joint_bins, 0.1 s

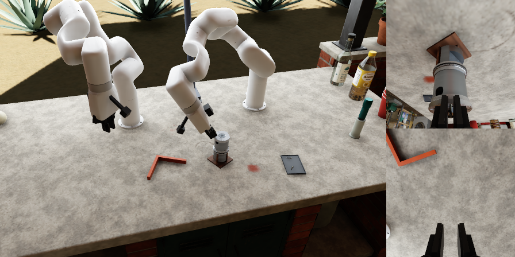R joints 56 -37 -54 127 -30 78 -32, 431 -411 270, 0 0 -100, 72 -69 0, 17. L joints -80 -49 115 90 17 85 -63, 421 -26 157, 5 51 -86, -99 11 1, 6. Camera 1367 -335 930, -77 19 -61, 24 97 0

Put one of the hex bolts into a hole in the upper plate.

128 128 128 128 128 128 128 49 128 128 128 128 128 128 128 61
